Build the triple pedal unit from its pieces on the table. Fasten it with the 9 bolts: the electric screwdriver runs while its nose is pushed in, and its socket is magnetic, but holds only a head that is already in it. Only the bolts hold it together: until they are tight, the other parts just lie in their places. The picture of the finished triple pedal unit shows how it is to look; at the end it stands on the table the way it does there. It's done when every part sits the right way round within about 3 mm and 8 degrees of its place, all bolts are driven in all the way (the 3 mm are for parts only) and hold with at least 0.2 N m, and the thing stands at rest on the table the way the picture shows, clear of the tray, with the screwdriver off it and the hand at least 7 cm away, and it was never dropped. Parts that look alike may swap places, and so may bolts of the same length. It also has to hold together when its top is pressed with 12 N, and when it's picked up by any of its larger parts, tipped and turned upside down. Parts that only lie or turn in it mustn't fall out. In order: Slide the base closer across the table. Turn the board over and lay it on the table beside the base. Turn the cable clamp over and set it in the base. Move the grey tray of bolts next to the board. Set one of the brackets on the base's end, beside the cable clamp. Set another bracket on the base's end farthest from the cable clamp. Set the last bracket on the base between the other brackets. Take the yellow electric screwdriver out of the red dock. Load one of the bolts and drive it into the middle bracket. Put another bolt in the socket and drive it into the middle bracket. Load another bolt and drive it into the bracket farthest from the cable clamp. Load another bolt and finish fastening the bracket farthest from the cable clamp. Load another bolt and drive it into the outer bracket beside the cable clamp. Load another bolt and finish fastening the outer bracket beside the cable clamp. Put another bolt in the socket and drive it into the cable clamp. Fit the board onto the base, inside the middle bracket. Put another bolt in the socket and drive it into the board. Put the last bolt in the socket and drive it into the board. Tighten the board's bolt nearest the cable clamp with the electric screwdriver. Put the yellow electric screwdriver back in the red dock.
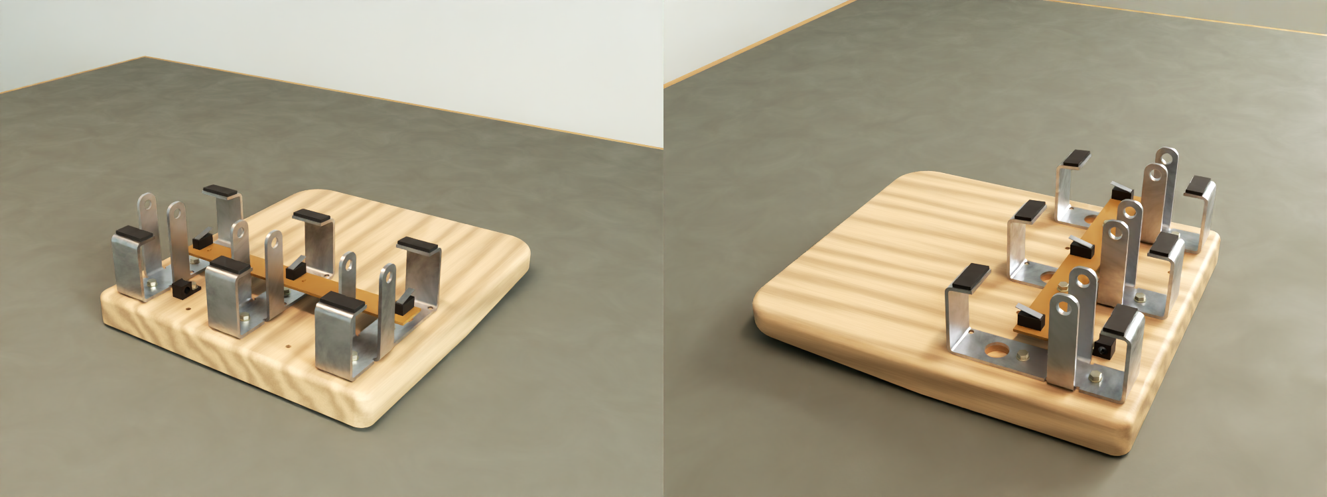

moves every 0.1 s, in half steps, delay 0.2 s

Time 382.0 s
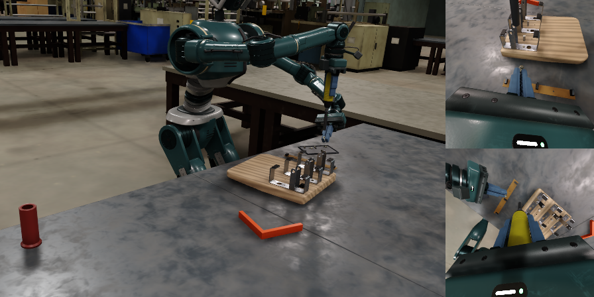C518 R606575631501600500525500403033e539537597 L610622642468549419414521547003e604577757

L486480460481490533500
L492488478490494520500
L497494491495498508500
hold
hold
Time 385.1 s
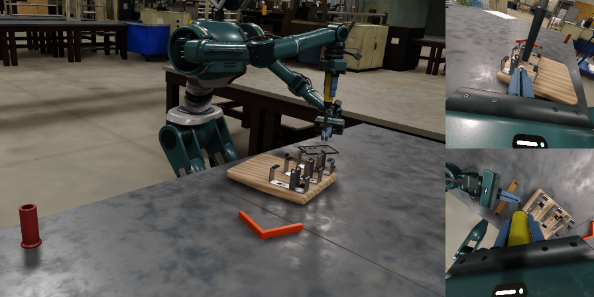C518 R606576631501600500525500403033e539538597 L606616631465522409407499536003e598590749

R503508502
R504506500
R503504499
R500500500
R496500502
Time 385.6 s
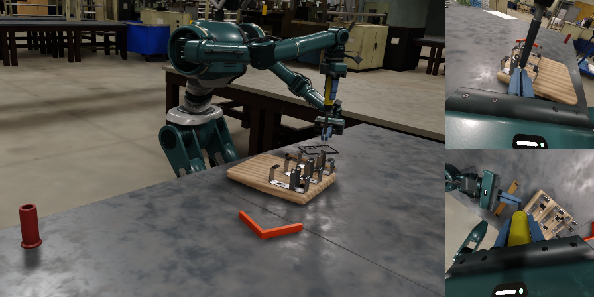C518 R607578631501600500525500403033e540539597 L606616631465523409407499536003e598590749

hold
R496500500
R497500498
R499500497
R501502498
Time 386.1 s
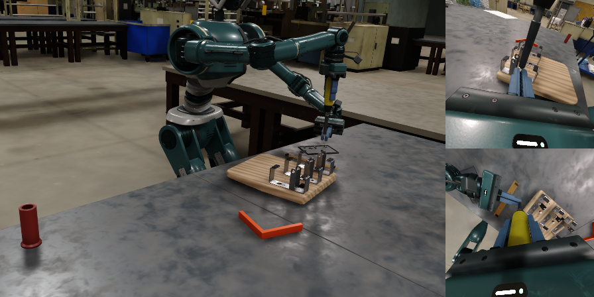C518 R606579631502600500525500403033e539539597 L606616631465523409407499536003e598590749

R501506503
R500510504
R500510504
R501510503
R502512504
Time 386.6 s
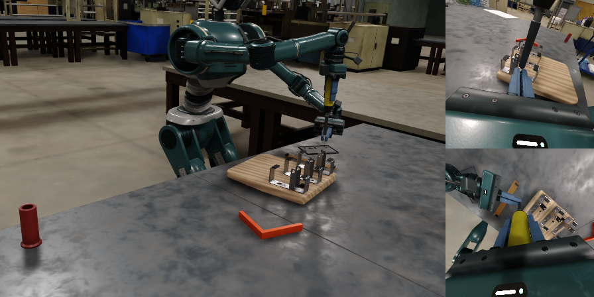C518 R606580632501600500525500403033e539539597 L606617631465523409407499536003e598590749

hold
R501506503
R499500502
R498494499
hold
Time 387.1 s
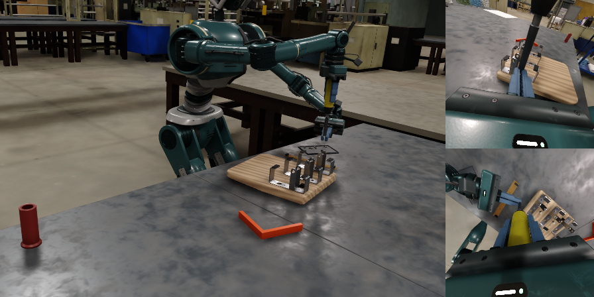C518 R607581632501600499525499403033e540540598 L606617631465523409407500536003e598590749

R500498500
hold
hold
hold
hold
hold
